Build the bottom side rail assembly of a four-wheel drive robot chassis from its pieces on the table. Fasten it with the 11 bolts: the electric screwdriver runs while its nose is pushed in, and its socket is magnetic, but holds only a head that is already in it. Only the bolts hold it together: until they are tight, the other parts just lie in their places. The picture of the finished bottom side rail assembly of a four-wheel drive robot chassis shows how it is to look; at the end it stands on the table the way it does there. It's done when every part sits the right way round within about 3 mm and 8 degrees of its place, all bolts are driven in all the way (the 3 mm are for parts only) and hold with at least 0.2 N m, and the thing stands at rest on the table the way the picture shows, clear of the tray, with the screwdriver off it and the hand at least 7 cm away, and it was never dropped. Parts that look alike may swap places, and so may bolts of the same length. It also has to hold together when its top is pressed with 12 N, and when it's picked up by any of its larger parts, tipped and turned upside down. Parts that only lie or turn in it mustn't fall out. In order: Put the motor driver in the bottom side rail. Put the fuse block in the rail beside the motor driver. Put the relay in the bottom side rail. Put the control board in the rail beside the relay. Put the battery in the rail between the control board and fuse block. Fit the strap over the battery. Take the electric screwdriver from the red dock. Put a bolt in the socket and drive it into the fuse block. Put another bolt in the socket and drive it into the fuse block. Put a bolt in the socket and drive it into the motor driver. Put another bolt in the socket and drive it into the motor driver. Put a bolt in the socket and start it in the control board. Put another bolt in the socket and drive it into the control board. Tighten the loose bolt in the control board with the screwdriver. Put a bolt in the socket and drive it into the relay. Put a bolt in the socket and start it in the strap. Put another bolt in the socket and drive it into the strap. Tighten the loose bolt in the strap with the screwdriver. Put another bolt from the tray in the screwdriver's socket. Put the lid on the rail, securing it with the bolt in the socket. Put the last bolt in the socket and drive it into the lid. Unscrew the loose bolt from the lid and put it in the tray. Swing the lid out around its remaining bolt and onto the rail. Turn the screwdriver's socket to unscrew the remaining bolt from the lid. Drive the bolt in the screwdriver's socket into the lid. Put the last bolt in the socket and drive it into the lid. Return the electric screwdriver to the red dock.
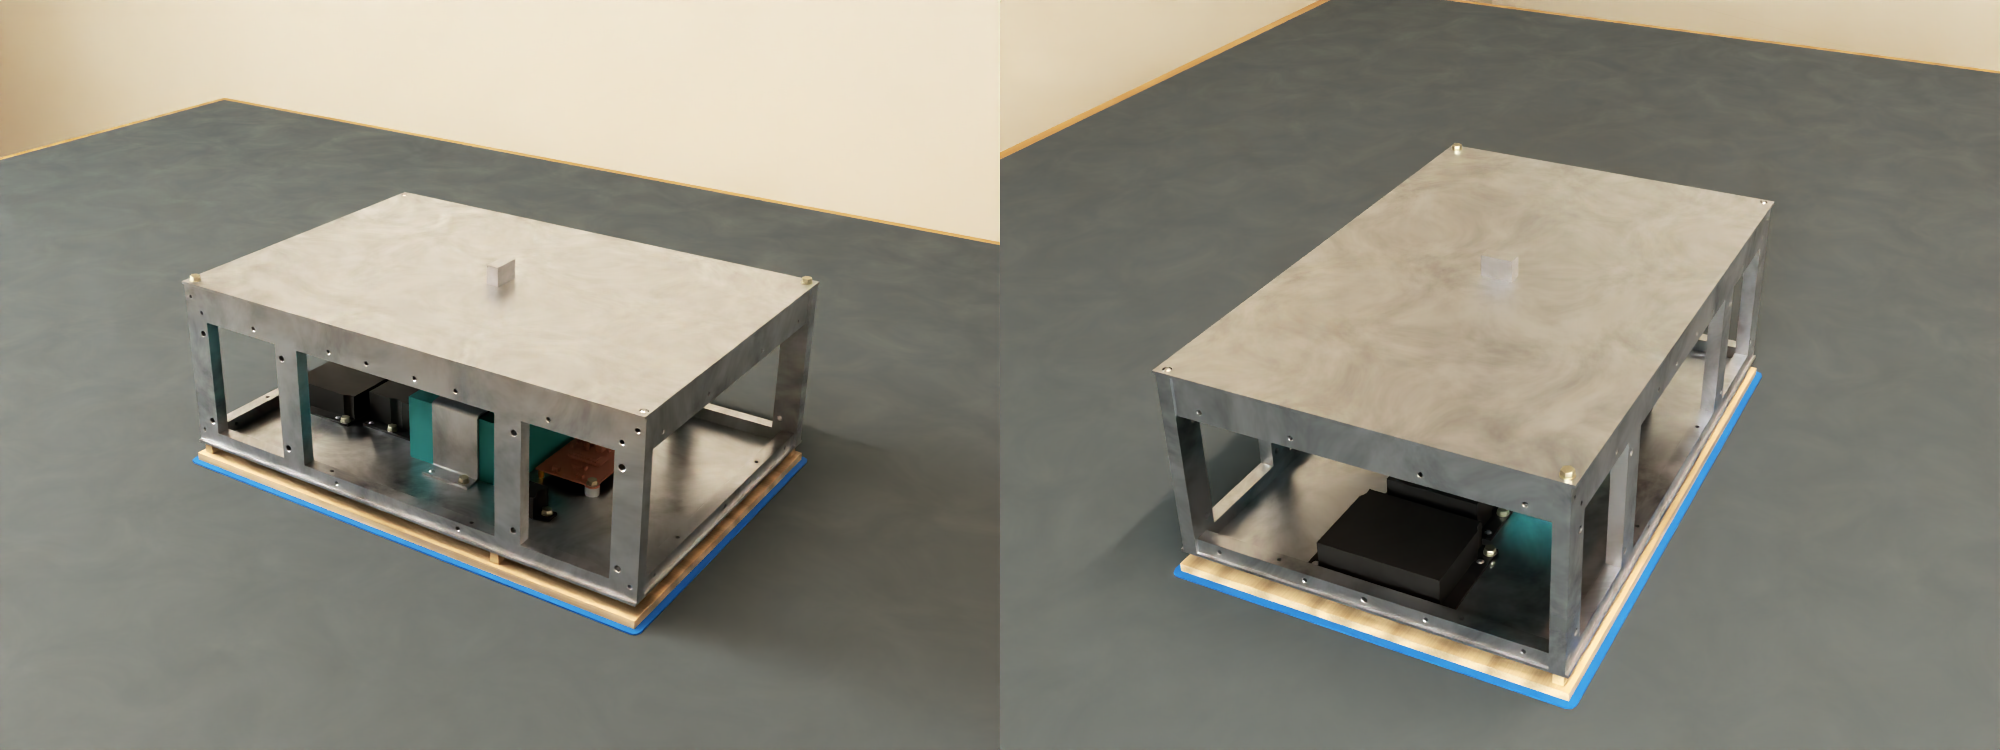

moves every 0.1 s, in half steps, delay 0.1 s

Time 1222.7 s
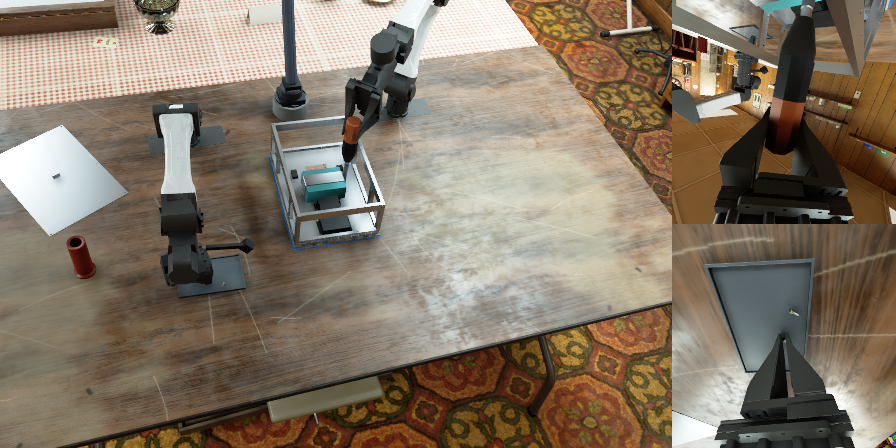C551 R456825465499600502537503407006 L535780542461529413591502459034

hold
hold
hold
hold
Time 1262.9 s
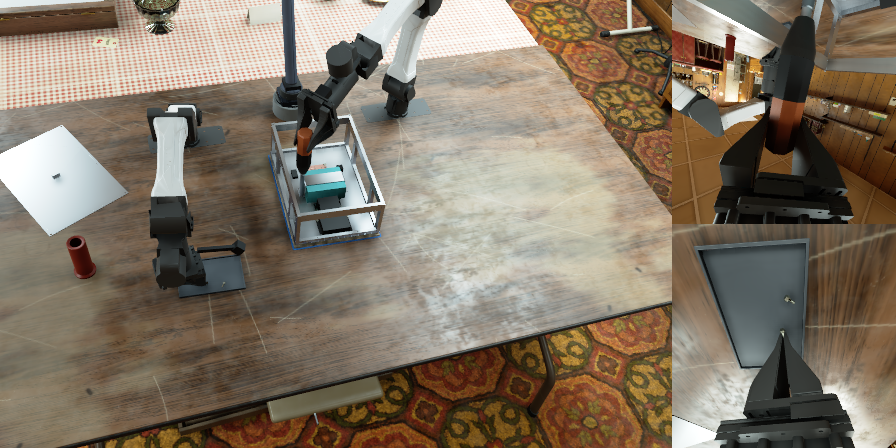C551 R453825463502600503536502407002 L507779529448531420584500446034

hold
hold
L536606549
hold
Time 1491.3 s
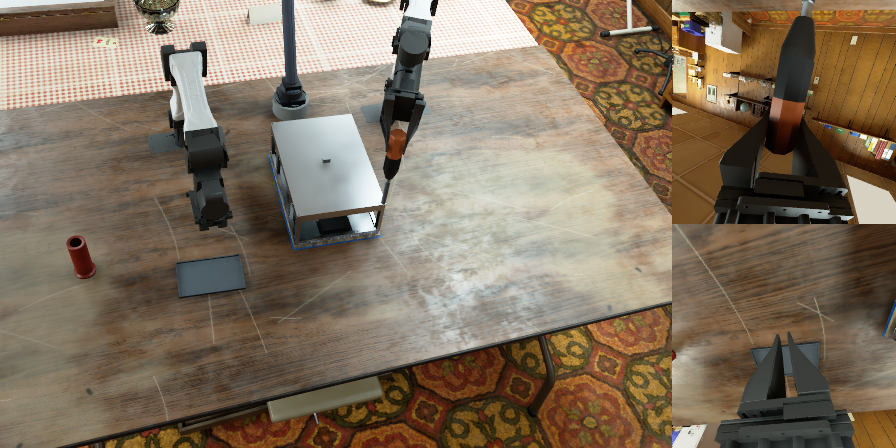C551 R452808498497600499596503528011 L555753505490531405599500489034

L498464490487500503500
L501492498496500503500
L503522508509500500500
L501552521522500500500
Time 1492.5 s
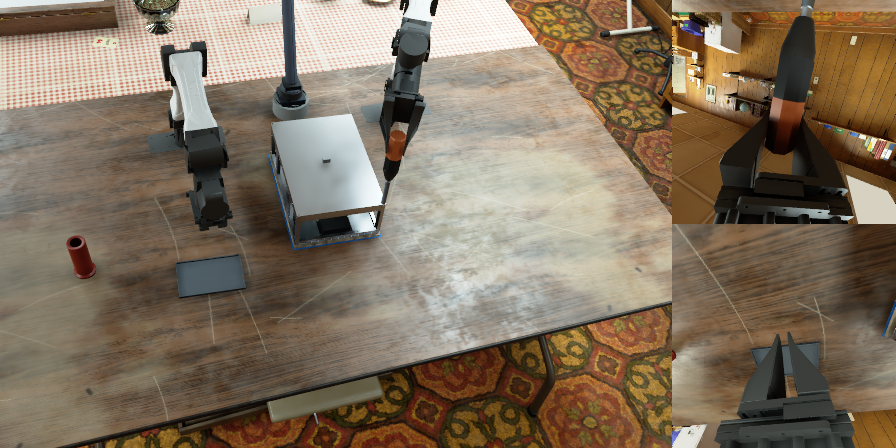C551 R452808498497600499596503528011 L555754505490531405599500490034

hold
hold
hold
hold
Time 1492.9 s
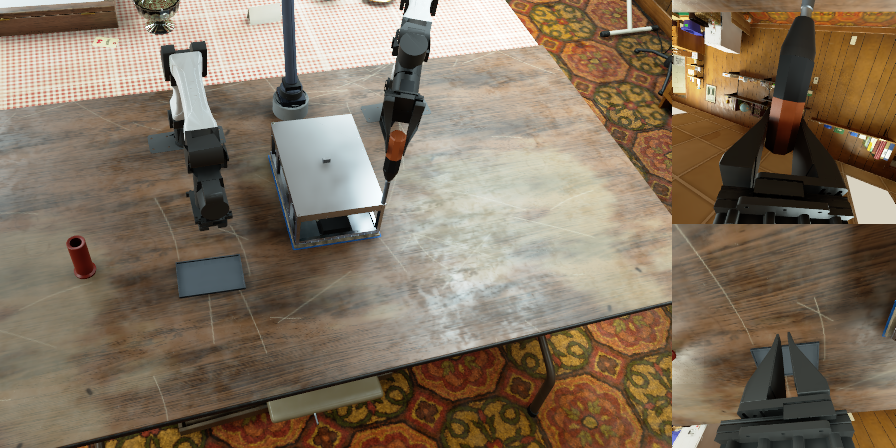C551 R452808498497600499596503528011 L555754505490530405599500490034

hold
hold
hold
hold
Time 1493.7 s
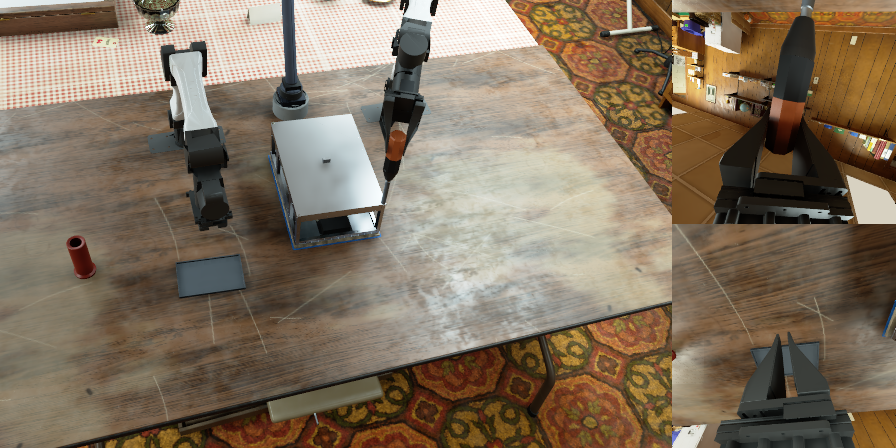C551 R452808498497600499596503528011 L555754505490530405599500490034

hold
hold
hold
hold
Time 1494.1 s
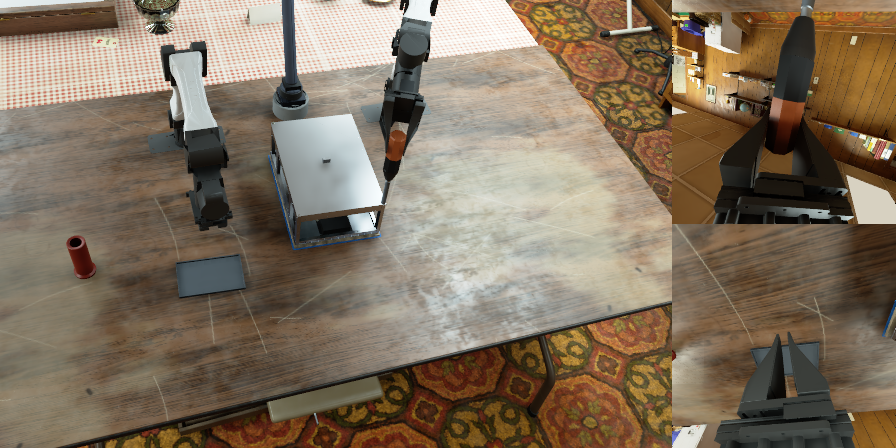C551 R452808498497600499596503528011 L555754505490530405599500490034

hold
hold
hold
hold
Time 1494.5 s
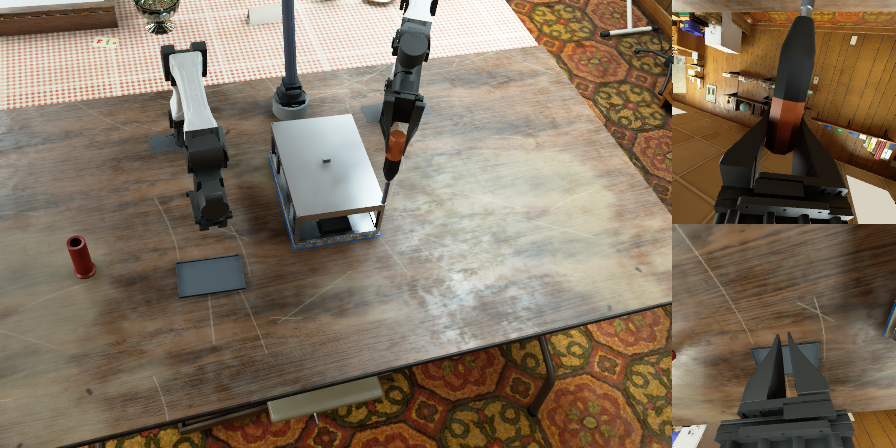C551 R452808498497600499596503528011 L555754505490530405599500490034

hold
hold
hold
hold
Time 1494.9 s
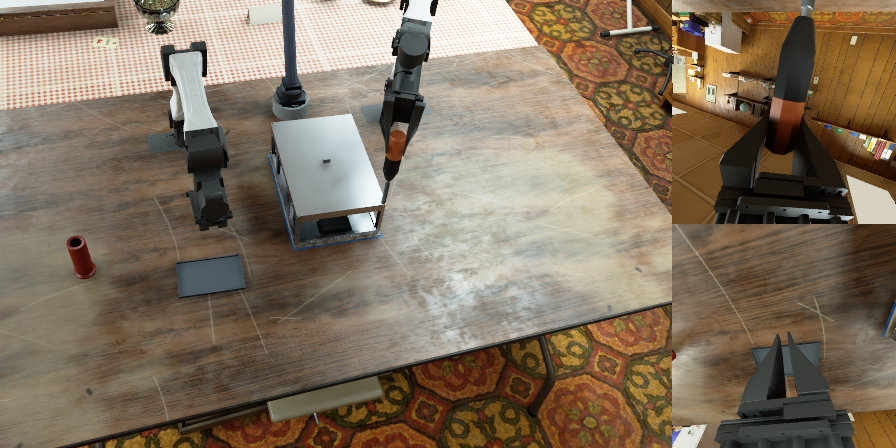C551 R452808498497600499596503528011 L555754505490530405599500490034

hold
hold
hold
hold
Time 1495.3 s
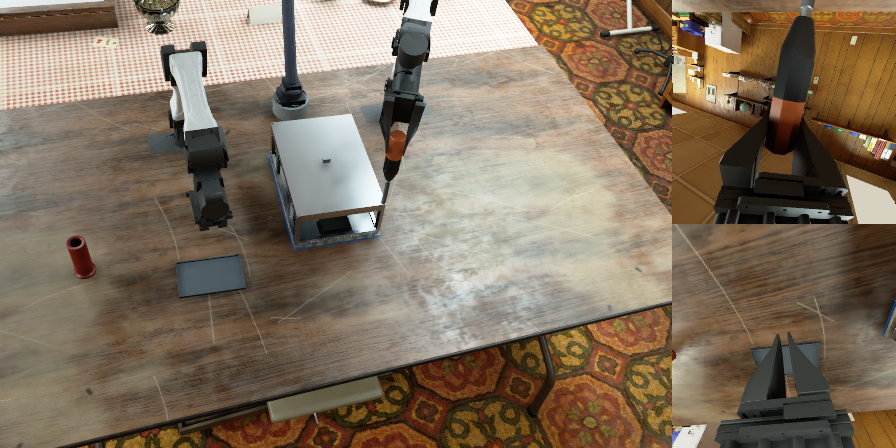C551 R452808498497600499596503528011 L555754505490530405599500490034

hold
L503586547542500497500
L501554530528500498500
L501526516514500498500
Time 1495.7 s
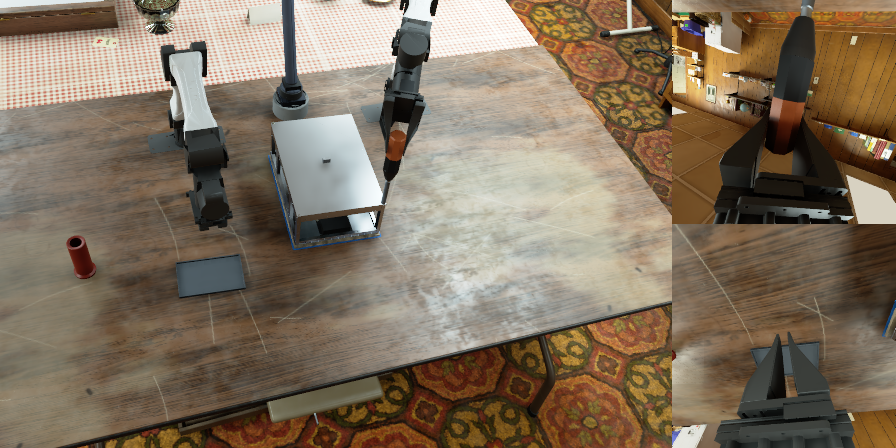C551 R452808498497600499596503528011 L555754505490530405599500490034

L500504504504500500500
L500484496496500503500
L498466490489500504500
L497456487485500504500
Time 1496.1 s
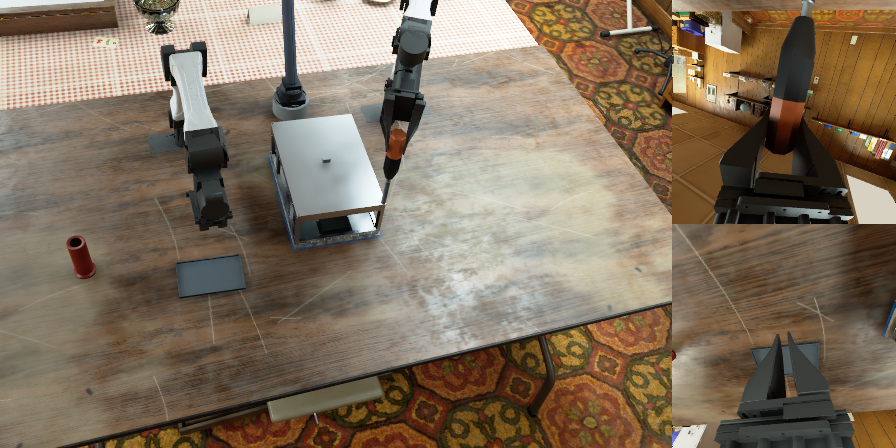C551 R452808498497600499596503528011 L555753505490531405599500490034

L496452489
L493444492
L490434497483502503500
L478426509480506504500
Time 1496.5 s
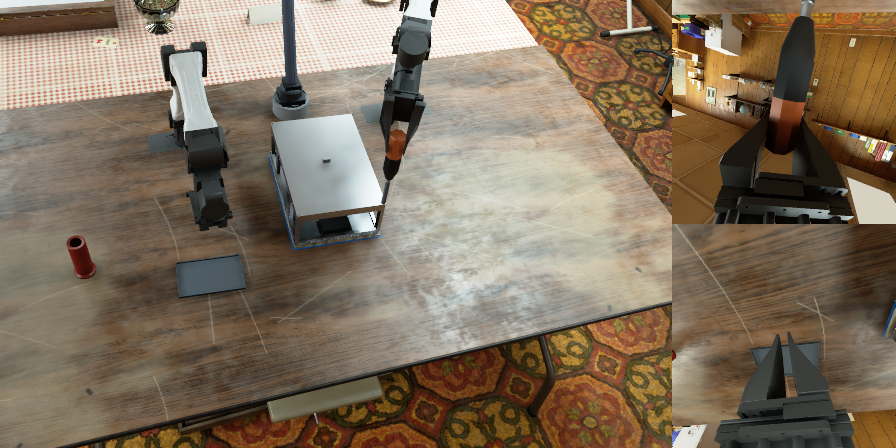C551 R452808498497600499596503528011 L555753505490532406599500490034

L458420521478510504500
L434420538475518505500
L404426548476528508500
L378436555480538512500
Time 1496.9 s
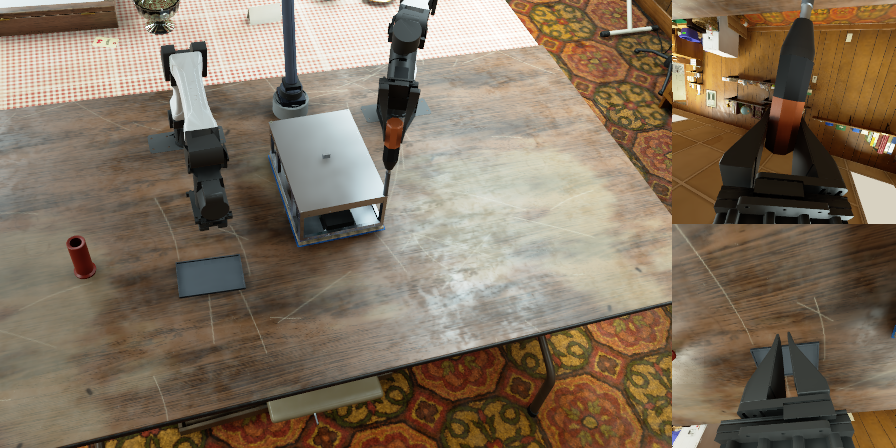C551 R452808498497600499596503528011 L552748510493531405599493490034

L356450564487548516500
L344466574495558515500
L342474582499560515500
L349476587499560515500
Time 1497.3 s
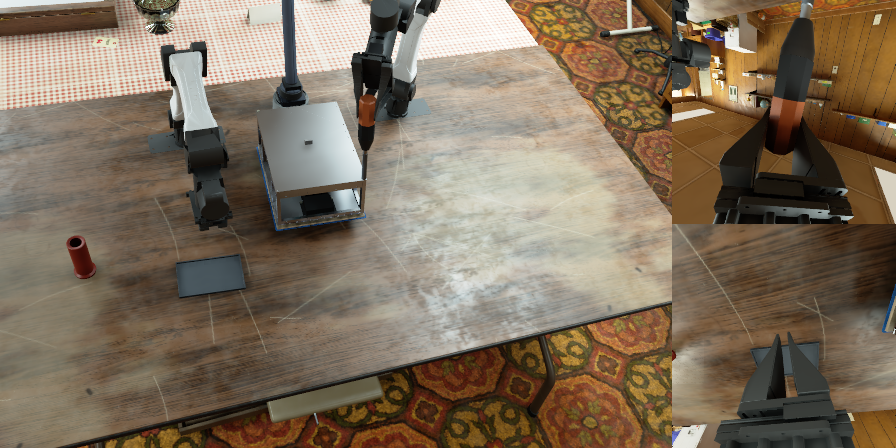C551 R452808498497600499596503528011 L536743520479527406596490475034

L353472587498558517500
L359464588495558520500
L366460589492558521500
L372456594491558522490
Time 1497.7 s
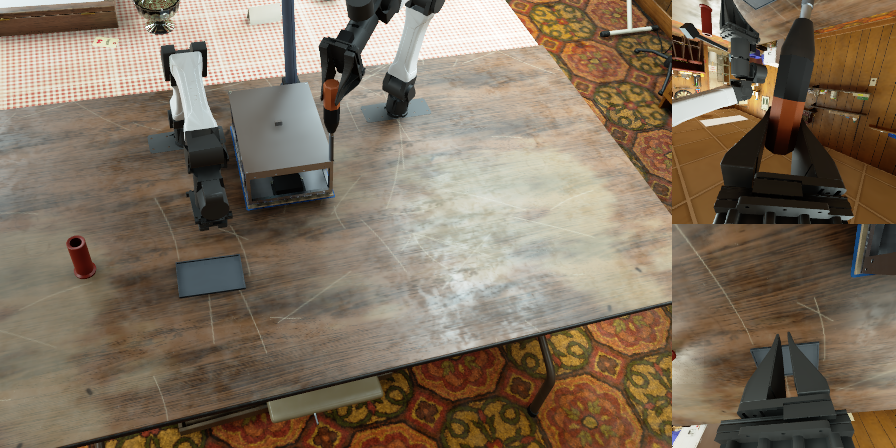C551 R452808498497600499596503528011 L520746532460533414589491455032

L371472610502560523490
L372486617511562523490
L372500626519562521490
L375512627523560521500
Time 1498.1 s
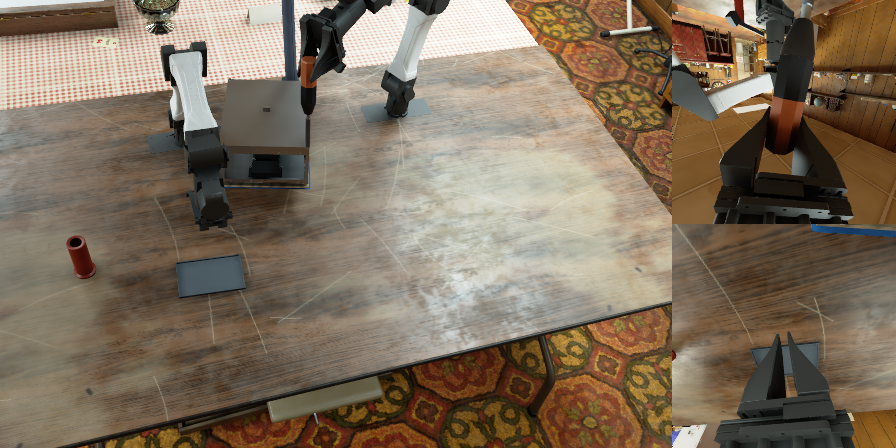C551 R452808498497600499596503528011 L506739542445521419579483441034

L367516635529568523500
L362526636531576522500
L362538636534580522500
L360544635534588522500
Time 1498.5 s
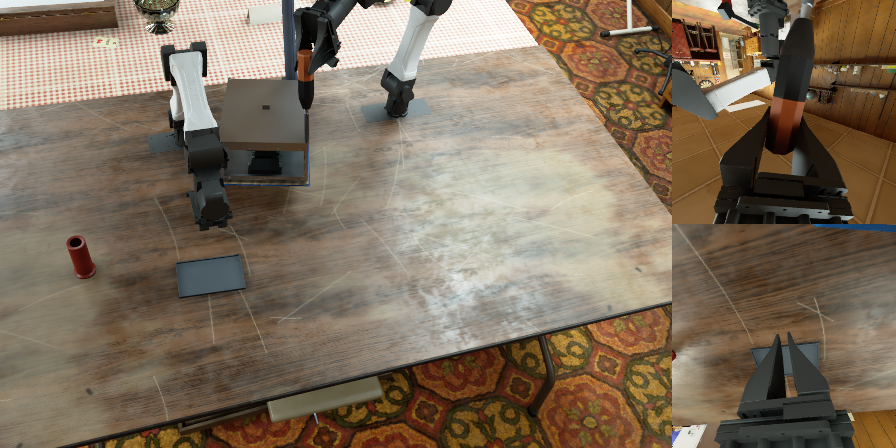C551 R452808498497600499596503528011 L505737545453517413585481450034

L358550635
L359548633
hold
R500500500500500500500 L500500500500500500500
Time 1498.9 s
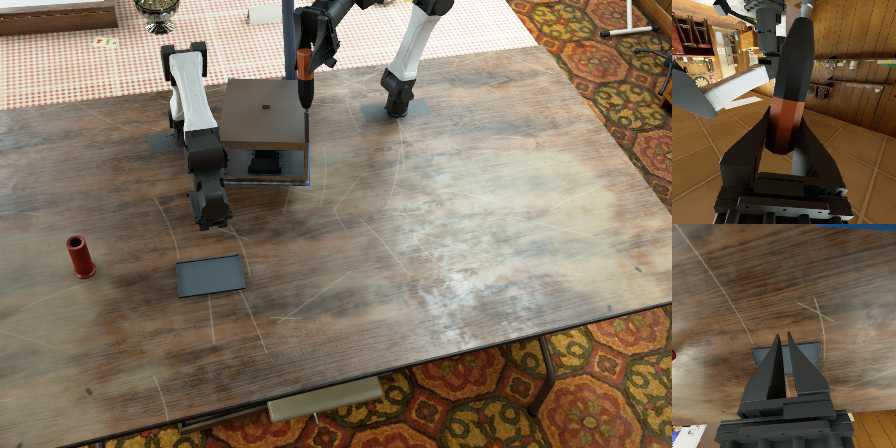C551 R452808498497600499596503528011 L505738546454514412586480452034

hold
hold
hold
hold
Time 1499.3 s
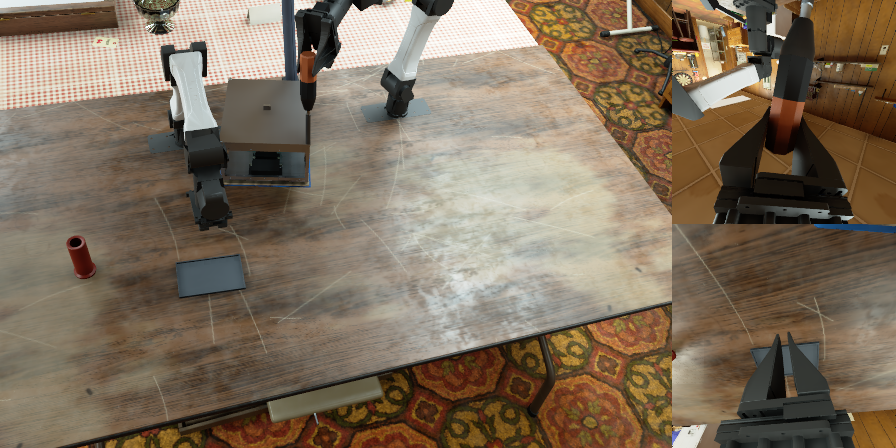C551 R452808498497600499596503528011 L506738544462514409590484460034

hold
hold
hold
hold
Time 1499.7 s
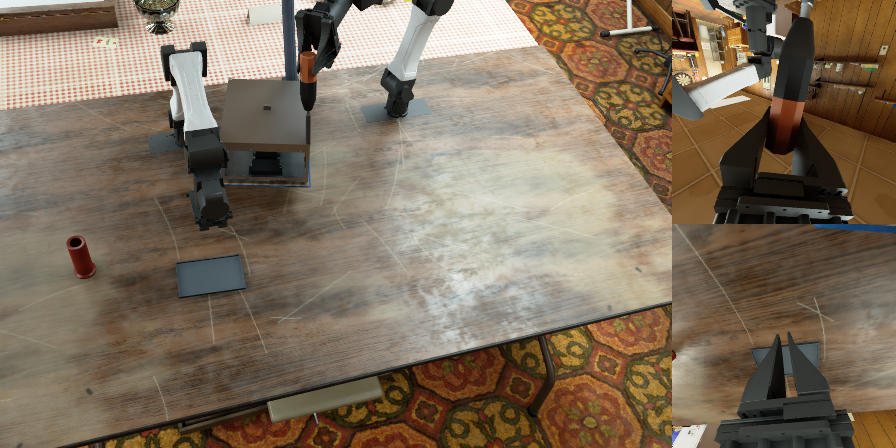C551 R452808498497600499596503528011 L506738544462514409590484460034

hold
hold
hold
hold
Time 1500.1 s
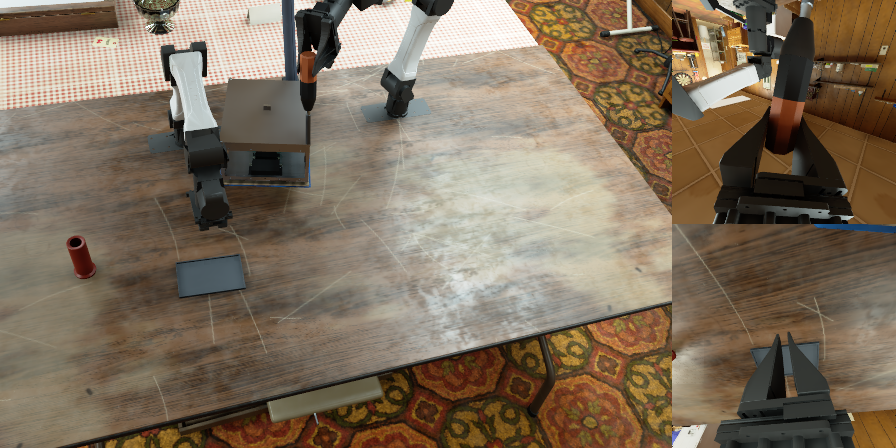C551 R452808498497600499596503528011 L506738544462514409590484460034

hold
hold
hold
hold
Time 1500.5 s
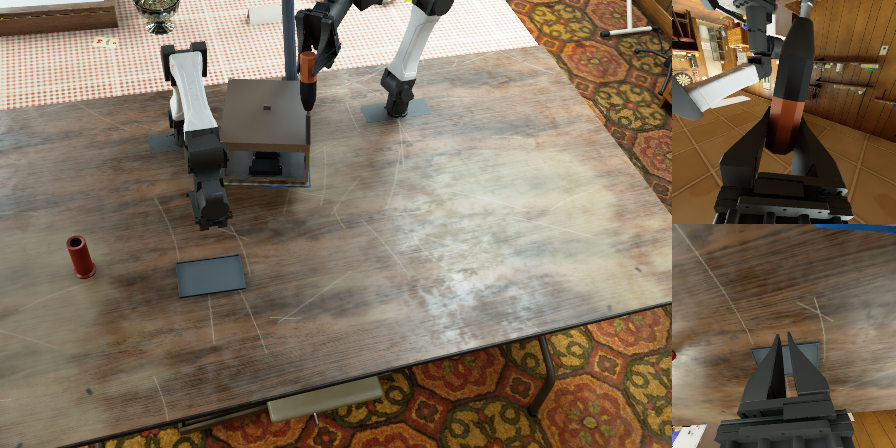C551 R452808498497600499596503528011 L506738544462514409590484460034

hold
hold
hold
hold
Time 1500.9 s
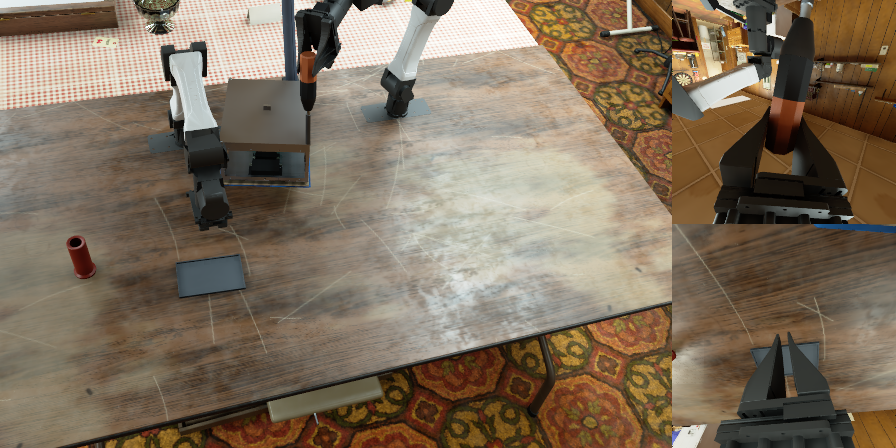C551 R452808498497600499596503528011 L506738544462514409590484460034

hold
hold
hold
hold
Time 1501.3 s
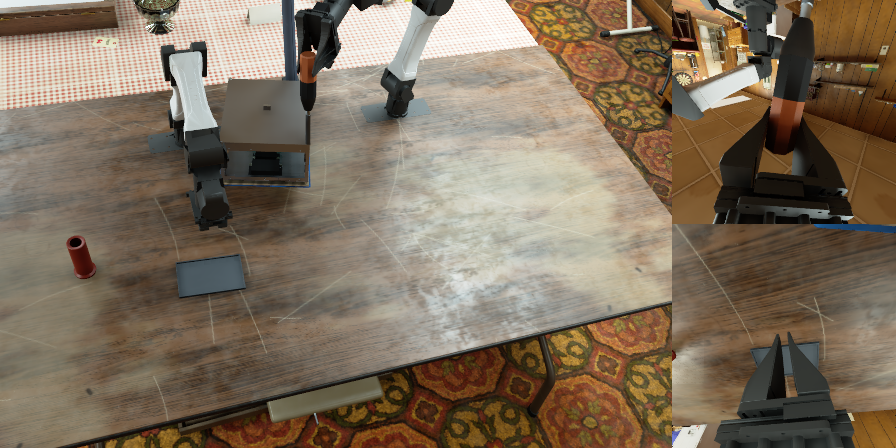C551 R452808498497600499596503528011 L506738544461514409590484460034

hold
hold
hold
hold
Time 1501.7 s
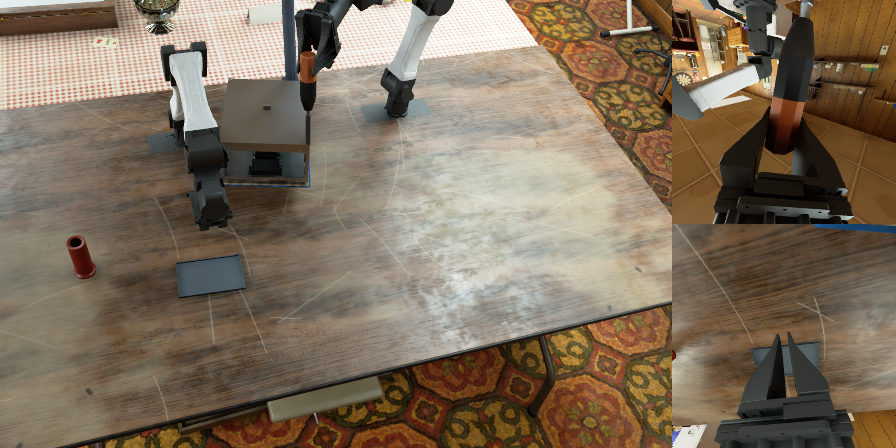C551 R452808498497600499596503528011 L506738544461514409590484460034

hold
hold
hold
hold
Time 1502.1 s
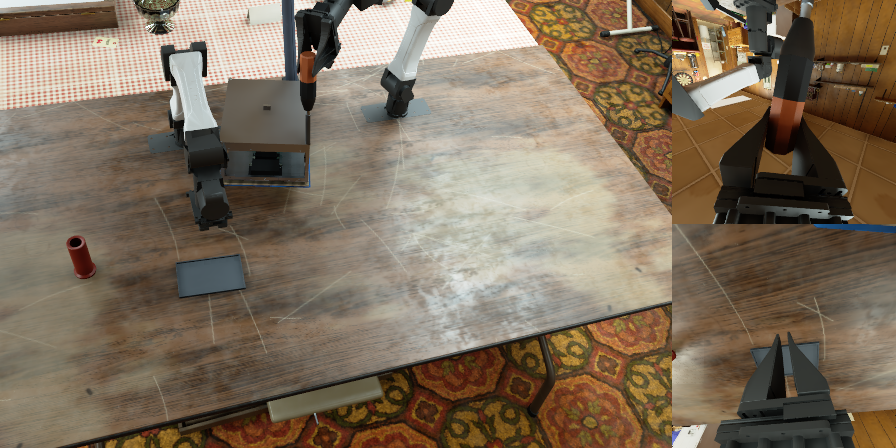C551 R452808498497600499596503528011 L506738544461514409590484459034

hold
hold
hold
hold
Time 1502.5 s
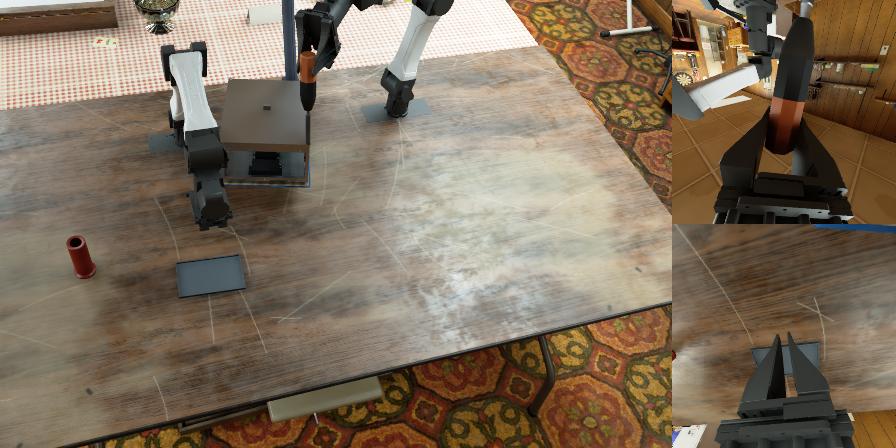C551 R452808498497600499596503528011 L506738544461514409590484459034

hold
hold
hold
hold
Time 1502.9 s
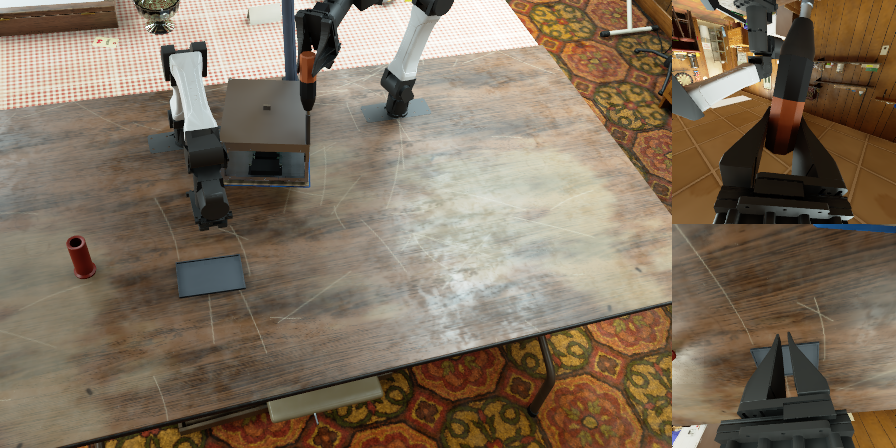C551 R452808498497600499596503528011 L506738544461514409590484459034

hold
hold
hold
hold
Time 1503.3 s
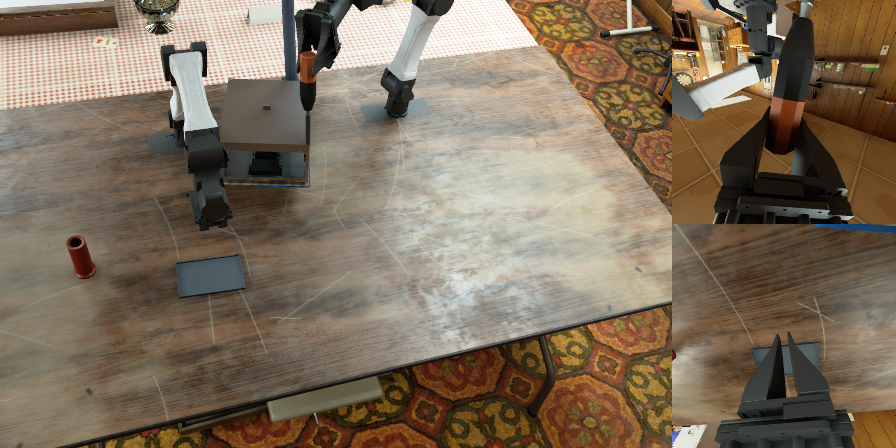C551 R452808498497600499596503528011 L506738544461514409590484459034

hold
hold
hold
hold
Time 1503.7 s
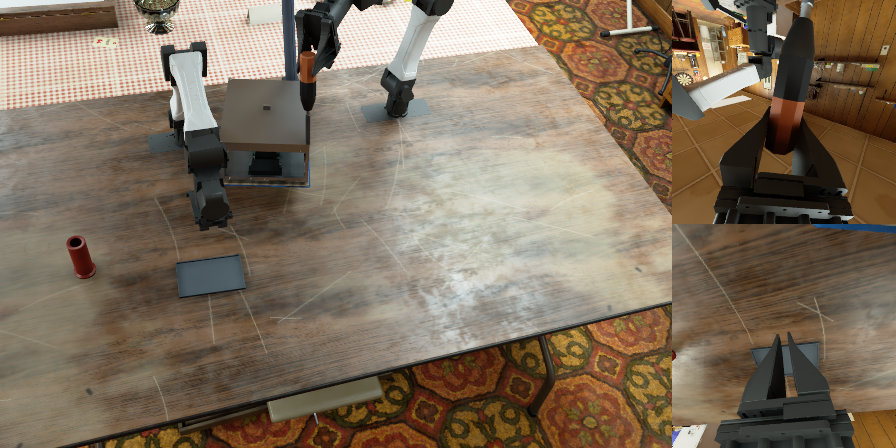C551 R452808498497600499596503528011 L506738544461514409590484459034

hold
hold
hold
hold
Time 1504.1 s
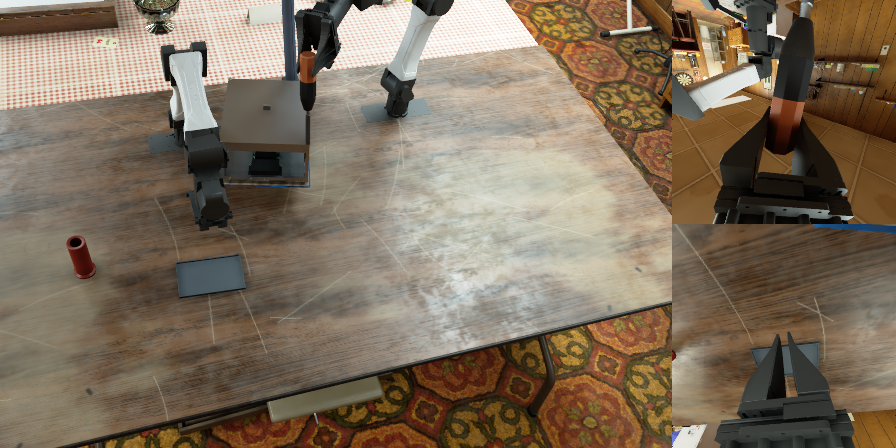C551 R452808498497600499596503528011 L506738544461514409590484459034

hold
hold
hold
hold
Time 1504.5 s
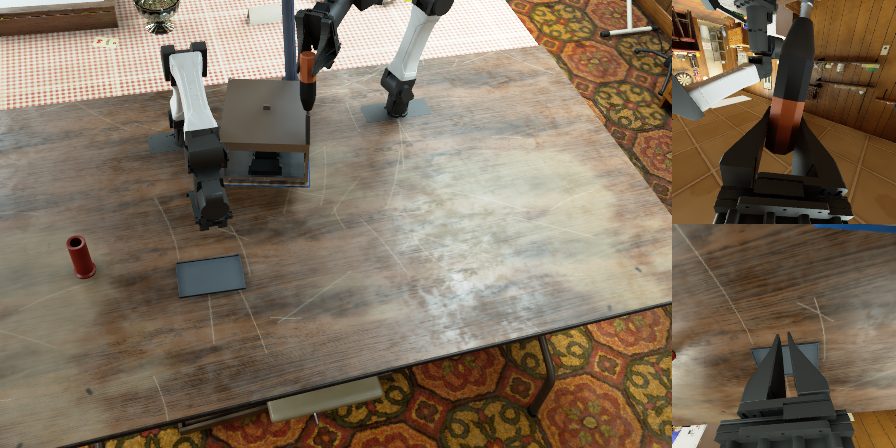C551 R452808498497600499596503528011 L506738544461514409590484459034

hold
hold
hold
hold
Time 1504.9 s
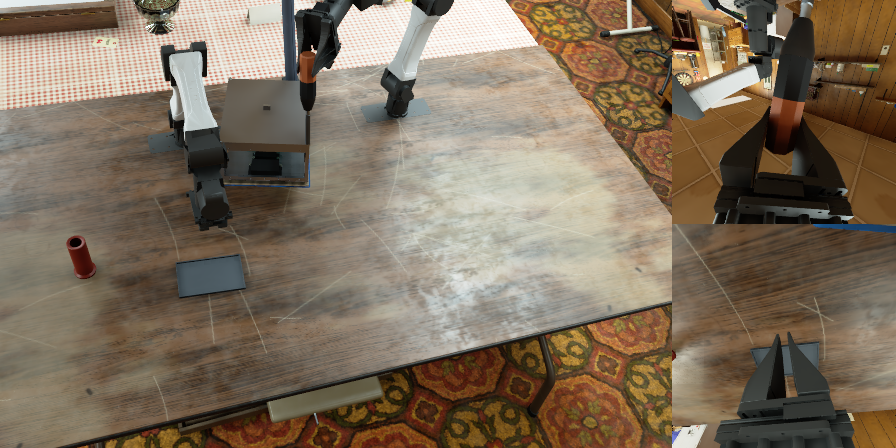C551 R452808498497600499596503528011 L506738544461514409590484459034

hold
hold
hold
hold
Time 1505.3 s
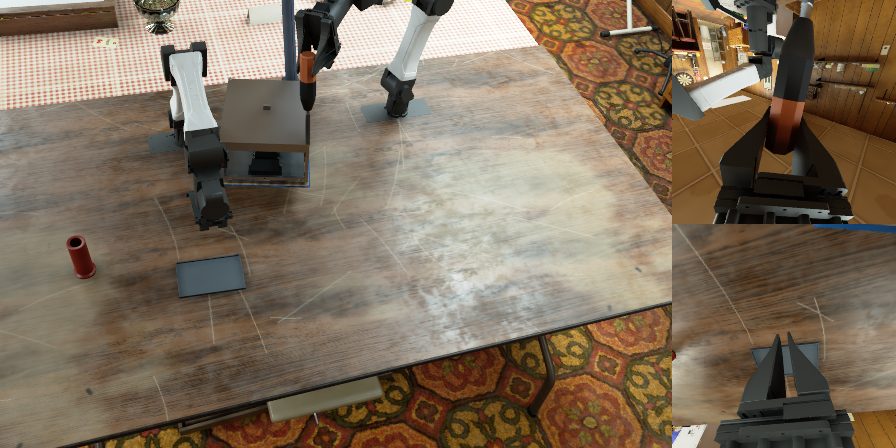C551 R452808498497600499596503528011 L506738544461514409590484459034

hold
hold
hold
hold
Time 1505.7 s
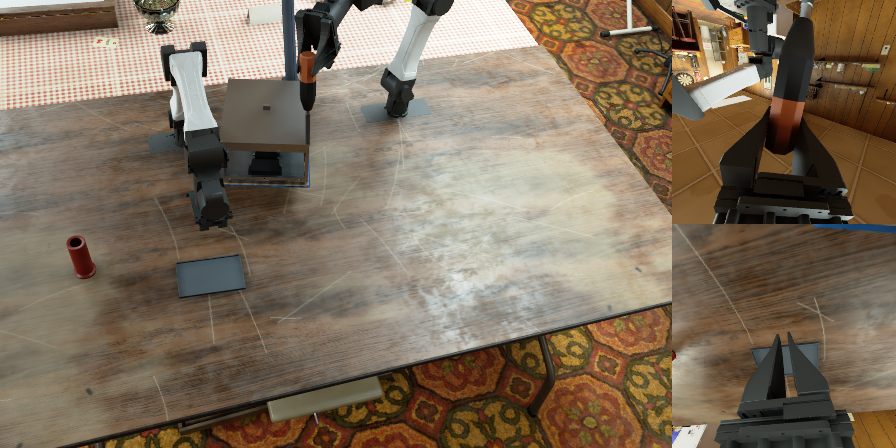C551 R452808498497600499596503528011 L506738544461514409590484459034

hold
hold
hold
hold
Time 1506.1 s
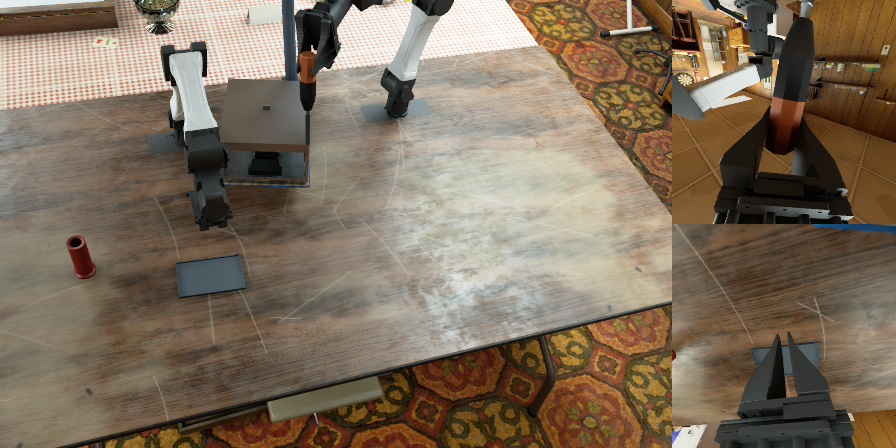C551 R452808498497600499596503528011 L506738544461514409590484459034

hold
hold
hold
hold
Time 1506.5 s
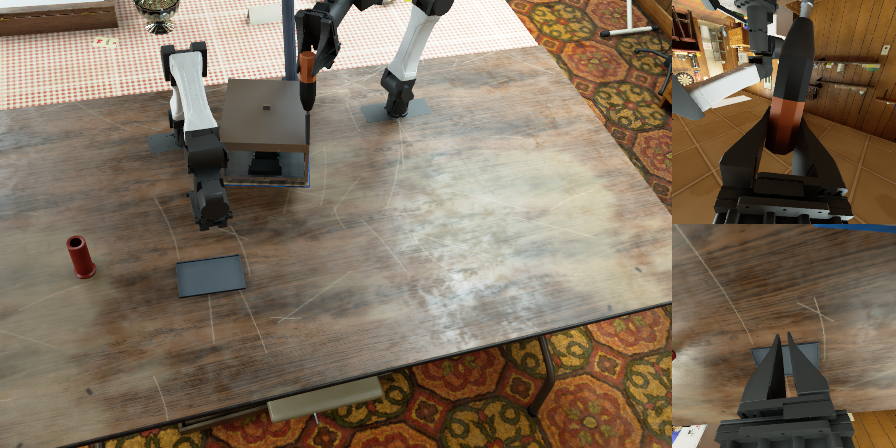C551 R452808498497600499596503528011 L506738544461514409590484459034

hold
hold
hold
hold
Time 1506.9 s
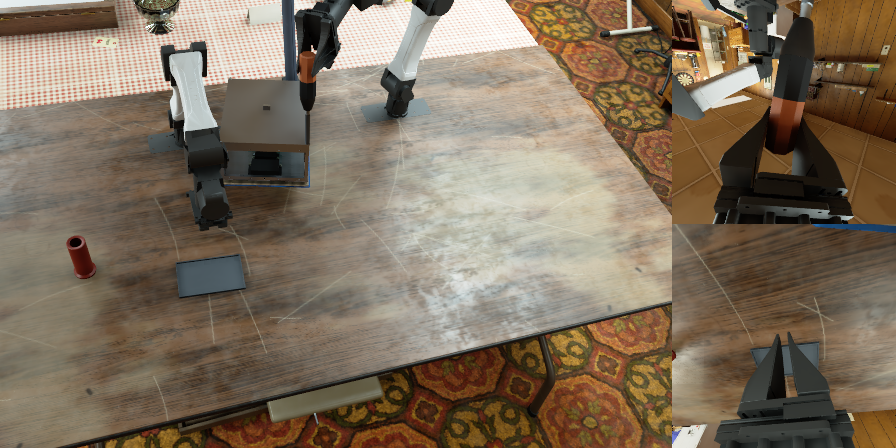C551 R452808498497600499596503528011 L506738544461514409590484459034

hold
hold
hold
hold
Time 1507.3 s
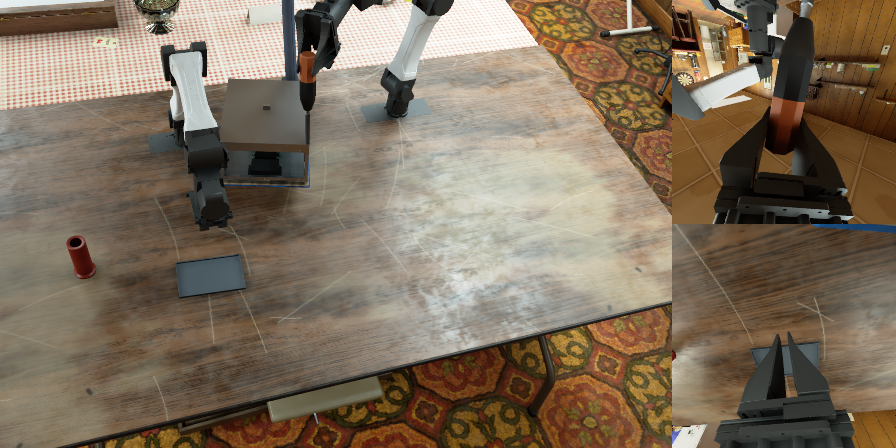C551 R452808498497600499596503528011 L506738544461514409590484459034

hold
hold
hold
hold
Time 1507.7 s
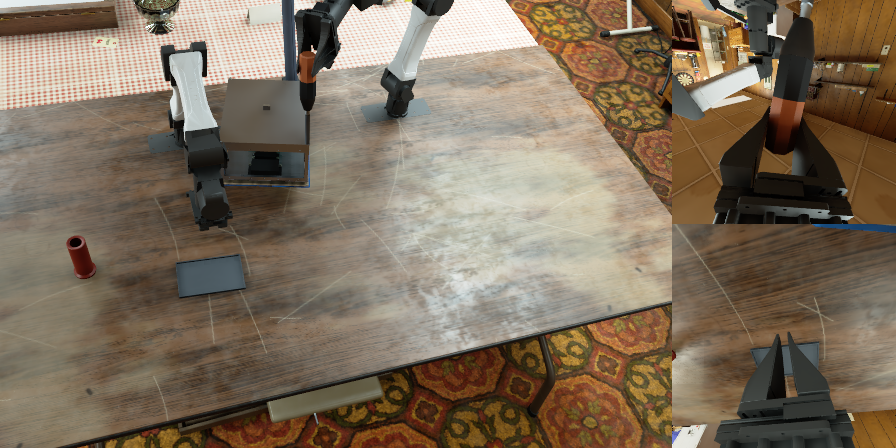C551 R452808498497600499596503528011 L506738544461514409590484459034

hold
hold
hold
hold
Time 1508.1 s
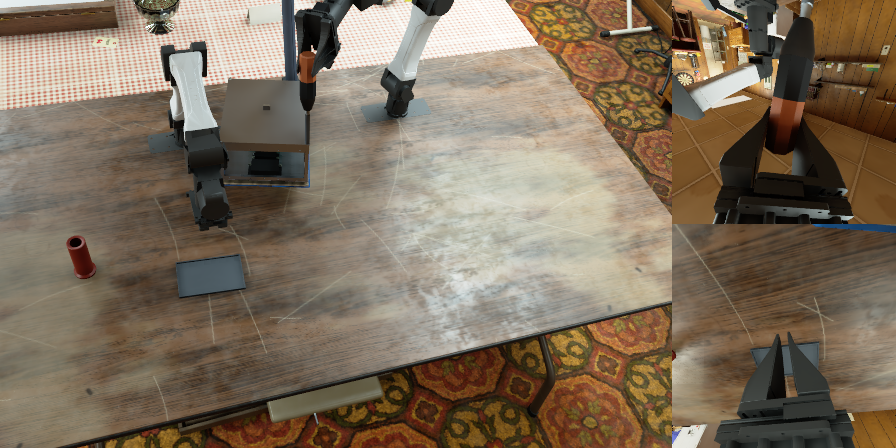C551 R452808498497600499596503528011 L506738544461514409590484459034

hold
hold
hold
hold
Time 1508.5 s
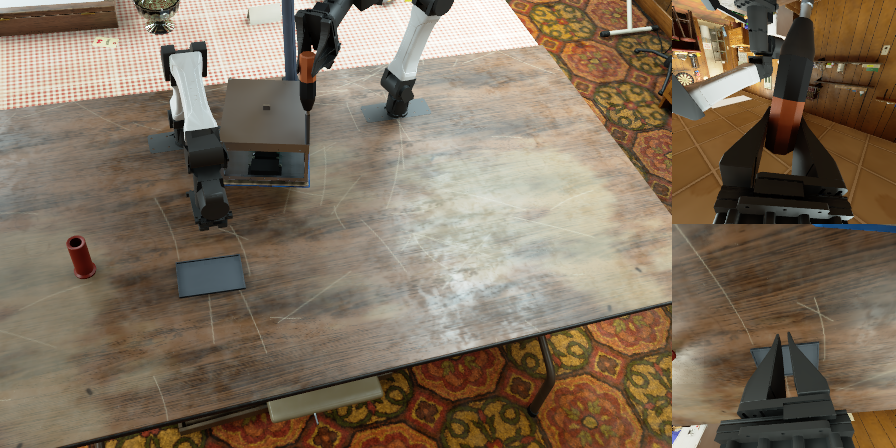C551 R452808498497600499596503528011 L506738544461514409590484459034

hold
hold
hold
hold
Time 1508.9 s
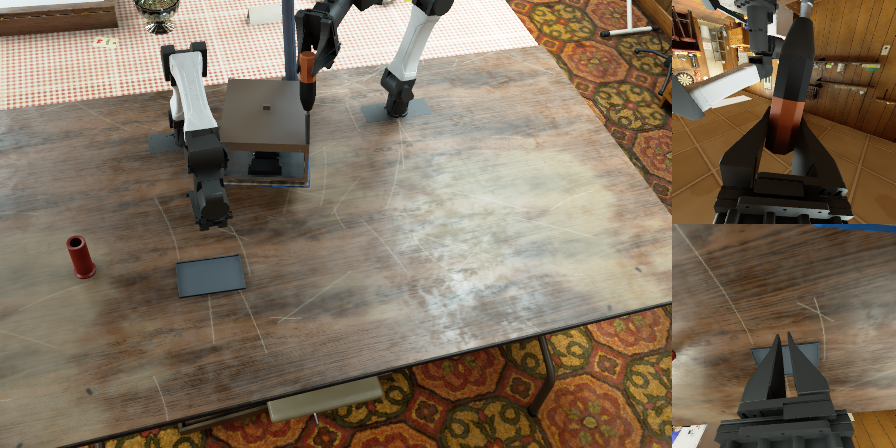C551 R452808498497600499596503528011 L506738544461514409590484459034

hold
hold
hold
hold
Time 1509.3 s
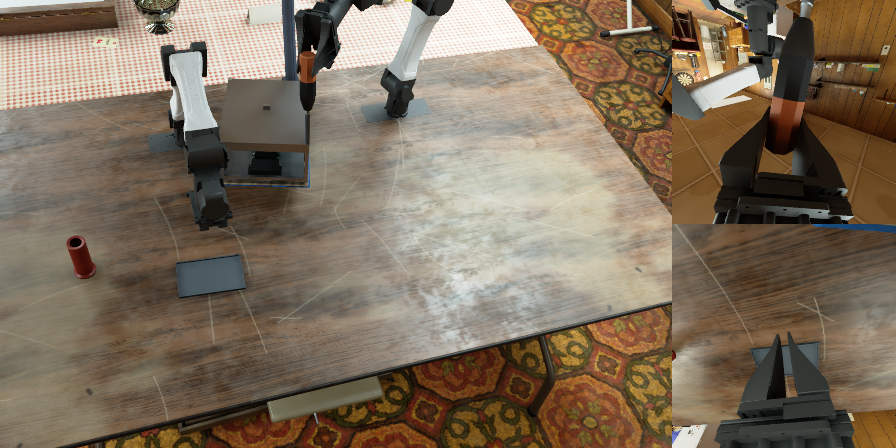C551 R452808498497600499596503528011 L506738544461514409590484459034

hold
hold
hold
hold
